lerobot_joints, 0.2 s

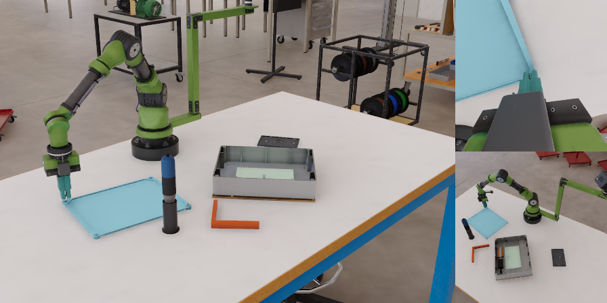R joints 53 41 -27 94 7 59 -85, 137 -440 40, 0 0 -100, -34 -94 0, 5. Camera 1523 -1155 803, -65 65 -39, 71 71 0
{"j1.pos": 53.2, "j2.pos": 40.6, "j3.pos": -27.0, "j4.pos": 94.3, "j5.pos": 7.1, "j6.pos": 59.1, "j7.pos": -85.3, "grip.pos": 5}

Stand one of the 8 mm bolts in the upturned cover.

{"j1.pos": 53.4, "j2.pos": 40.9, "j3.pos": -26.9, "j4.pos": 94.6, "j5.pos": 7.5, "j6.pos": 58.5, "j7.pos": -85.4, "grip.pos": 5}
